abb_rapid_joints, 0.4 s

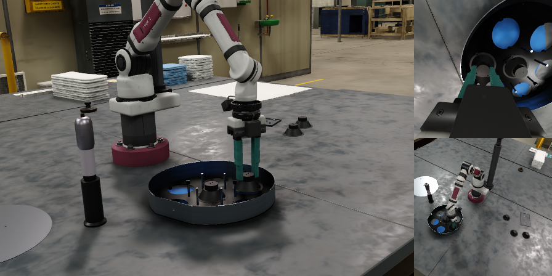R joints -3 43 98 -13 45 10, 426 19 48, 0 -1 -100, -31 -95 1, 30. Camera 1169 -741 435, -73 63 -27, 66 75 -5
MoveAbsJ [-2.8,42.9,98.1,-12.5,45.2,9.9], vmax, fine, tool0;
g_MoveTo 29.7;

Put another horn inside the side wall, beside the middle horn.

MoveAbsJ [-2.8,43.4,98.1,-12.4,44.6,10.2], vmax, fine, tool0;
g_MoveTo 0.4;
